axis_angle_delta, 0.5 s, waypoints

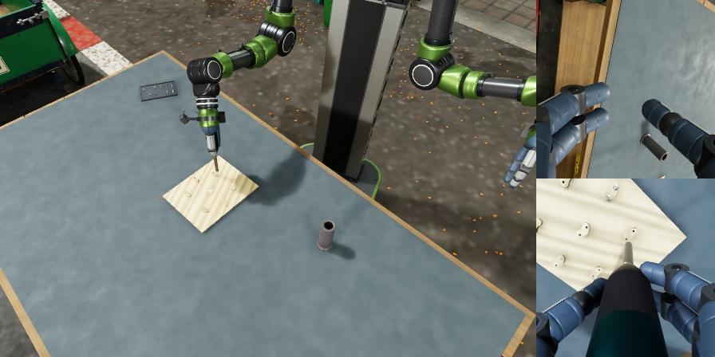R 547 -256 147, 2 2 -100, -87 -50 -3, 20, tips 0 -20 145, 12 19 146, -12 17 146. L 400 542 257, 54 -8 -84, 82 -15 55, 26, tips 0 22 146, 12 -21 147, -12 -21 147. Base. Camera 1194 251 992, -56 -28 -78, -44 90 0

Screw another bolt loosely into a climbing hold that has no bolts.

right position: 0.5 -0.2 -0.6; gripper: 0.6; thumb: 0.0 2.0 -0.8; index: 0.0 -1.8 -0.8; middle: 0.0 -1.7 -0.7
left position: 0.0 0.0 0.0; gripper: 2.6; thumb: 0.0 0.0 0.0; index: 0.0 0.1 0.0; middle: 0.0 0.0 0.0
base: 0.0 0.0 0.0
